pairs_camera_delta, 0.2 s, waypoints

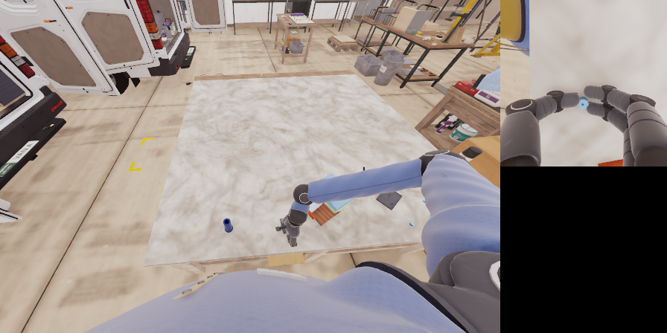R 205 370 917, 0 62 78, -20 -77 61, 8, tips 0 -18 158, 15 9 158, -15 16 160. Base. Head -4 51. Camera 952, 0 -62 -78

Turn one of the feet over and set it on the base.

position x=-1 y=-2 z=-2 rotation rx=+0.2 ry=-1.3 rz=+1.3 grip=-8 thumb thumb_x=+0 thumb_y=+5 thumb_z=-2 index index_x=+0 index_y=+0 index_z=+0 middle middle_x=+0 middle_y=-7 middle_z=-3
